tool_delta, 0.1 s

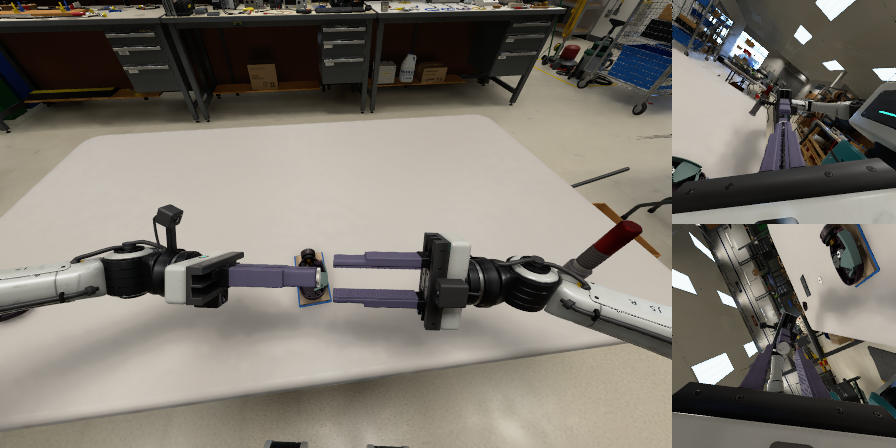R 8 319 190, -100 0 3, -1 84 -55, 42. L -39 318 192, 100 0 -4, -3 -71 -71, 4. Base. Head 2 47. Camera 519, 0 73 68, 100 0 0

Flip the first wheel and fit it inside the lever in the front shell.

R500500502500500500492 L500500500500500500496 B500500500
